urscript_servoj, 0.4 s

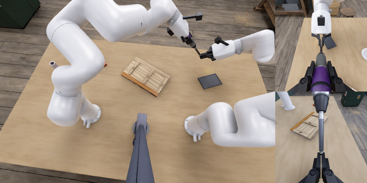R joints 92 -23 -114 125 32 71 -127, 472 -348 178, 0 82 -57, 100 0 0, 2. L joints 84 24 -48 96 70 53 -85, 472 -202 299, 0 -73 -69, -100 0 0, 29. Camera -100 7 785, 41 5 -91, 12 -99 0
servoj([1.6010, -0.3985, -1.9919, 2.1810, 0.5502, 1.2398, -2.2216]) # right
rq_move(250) # right
servoj([1.4655, 0.4210, -0.8357, 1.6752, 1.2248, 0.9195, -1.4899]) # left
rq_move(171) # left

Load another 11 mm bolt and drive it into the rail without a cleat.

rq_move(255) # right
servoj([1.4660, 0.4280, -0.8270, 1.6760, 1.2353, 0.9096, -1.4935]) # left
rq_move(255) # left
